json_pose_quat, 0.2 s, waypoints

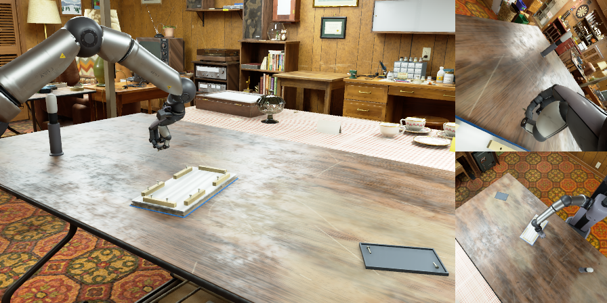R 511 -313 91, 0 -6 -100, 24 97 -6, 0, tips 15 34 90, 16 45 91, 6 36 59, -8 34 53. Base. Camera -502 -1013 438, 87 42 -27, 43 -90 1
{"arm": {"position": [0.511, -0.313, 0.091], "rotation": [0.005, 0.121, 0.992, -0.030], "gripper": 0.000, "thumb": [0.015, 0.034, 0.090], "index": [0.016, 0.045, 0.091], "middle": [0.006, 0.036, 0.059], "ring": [-0.008, 0.034, 0.053]}, "base": [0.000, 0.000, 0.000]}

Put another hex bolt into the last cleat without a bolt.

{"arm": {"position": [0.525, -0.334, 0.092], "rotation": [0.050, 0.223, 0.973, -0.041], "index": [0.016, 0.044, 0.091], "ring": [-0.008, 0.034, 0.052]}}
